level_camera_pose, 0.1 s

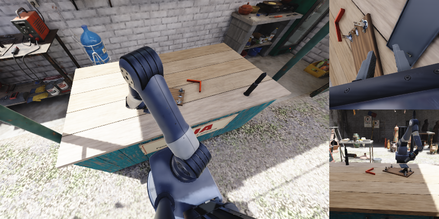R -35 631 462, 65 67 36, -16 58 -80, 36. Base. Camera 1469, 0 82 57, 100 0 0
R491658366565567536484558420036 B500500500

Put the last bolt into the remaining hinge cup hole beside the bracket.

R490658364566564540499553415036
